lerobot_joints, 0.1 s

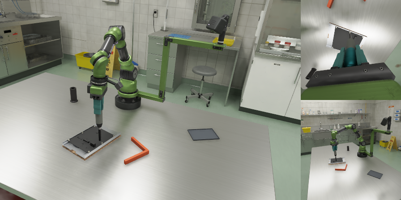R joints -1 27 16 79 -37 89 64, 461 90 207, 1 -5 -100, 95 31 -1, 31. Camera 1200 601 703, -84 -31 -44, -38 92 7
{"j1.pos": -1.3, "j2.pos": 27.1, "j3.pos": 16.0, "j4.pos": 79.0, "j5.pos": -36.8, "j6.pos": 89.3, "j7.pos": 63.8, "grip.pos": 33}

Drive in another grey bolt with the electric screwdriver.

{"j1.pos": -1.2, "j2.pos": 27.1, "j3.pos": 15.9, "j4.pos": 78.9, "j5.pos": -36.9, "j6.pos": 89.4, "j7.pos": 63.7, "grip.pos": 0}
